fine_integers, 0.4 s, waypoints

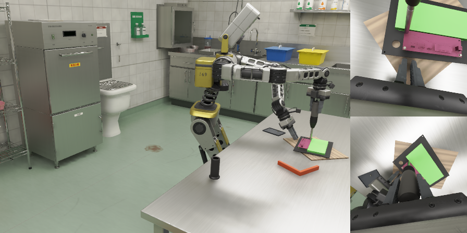R 572 -117 956, 0 0 -100, 75 -67 0, 37. L 491 -111 781, 54 -20 -82, -34 -94 0, 10. Base. Camera 254 -1911 1443, -25 92 -31, 96 27 2
57169,-11693,95553,28650,12805,14,3743,49061,-11067,78134,28544,-5034,9098,956,0,0,0

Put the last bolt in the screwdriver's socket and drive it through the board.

57222,-11886,96353,28719,12836,-104,2758,49059,-11064,77737,28572,-5050,9006,977,1,-4,-3
